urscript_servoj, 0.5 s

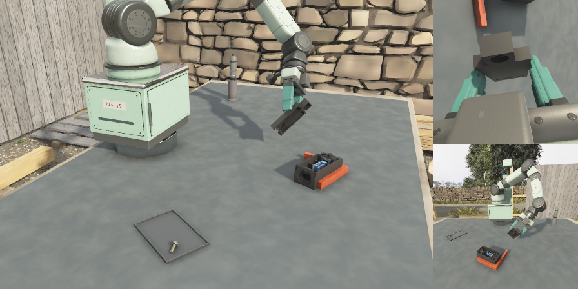R joints -62 62 -33 96 -9 49 58, 427 148 121, 13 -64 -75, -24 -76 61, 60. Camera 638 -919 476, -36 84 -40, 92 39 -1
servoj([-1.0801, 1.0739, -0.5804, 1.6693, -0.1574, 0.8527, 1.0038])
rq_move(92)

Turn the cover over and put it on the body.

servoj([-0.7181, 1.0722, -0.3072, 1.4405, -0.3076, 1.1063, 0.1773])
rq_move(119)
